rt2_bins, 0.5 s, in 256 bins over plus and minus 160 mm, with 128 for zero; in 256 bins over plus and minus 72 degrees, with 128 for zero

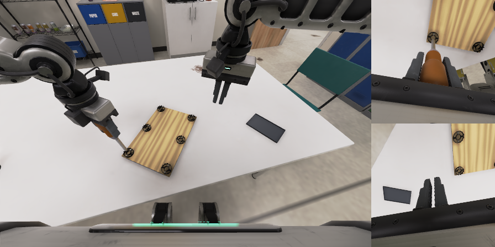R 401 -99 232, 0 0 -100, 34 94 0, 7. L 328 229 171, -1 0 -100, -40 -92 0, 37. Base. Head 0 52. Camera 115 0 478, 62 0 -79, 0 -100 0

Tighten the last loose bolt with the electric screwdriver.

0 128 128 128 128 128 128 235 137 125 115 128 128 128 193 128 128 128 128 128
